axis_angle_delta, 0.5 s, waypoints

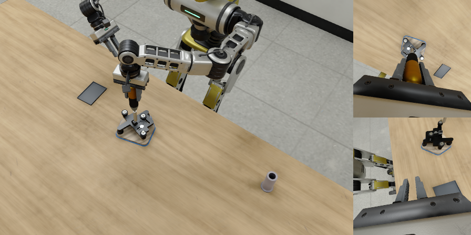R 351 -204 175, 1 62 -78, 100 -1 1, 18. L 531 47 246, 1 0 -100, 34 -94 1, 34. Base. Camera 1108 647 1228, -49 -34 -80, -60 80 2

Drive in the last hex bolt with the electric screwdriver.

right position: 0.0 0.0 0.0; rotation: 0.83 -0.55 -0.11 0.3
left position: 1.2 4.6 -1.2; rotation: 1.00 0.02 -0.02 0.1; gripper: 2.3
base: 0.0 0.0 0.0
